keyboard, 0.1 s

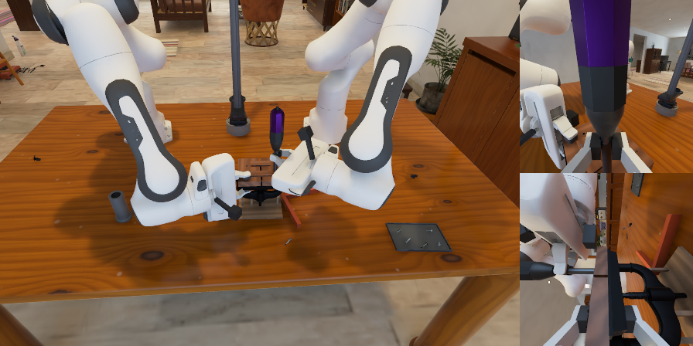R -32 537 622, 91 0 41, 0 100 0, 34. L 51 462 646, -86 -4 51, 52 -1 86, 11. Camera 669, 1 63 78, 100 -1 0

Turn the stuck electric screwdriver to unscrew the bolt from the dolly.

R> x34 L> a1 q4 x11
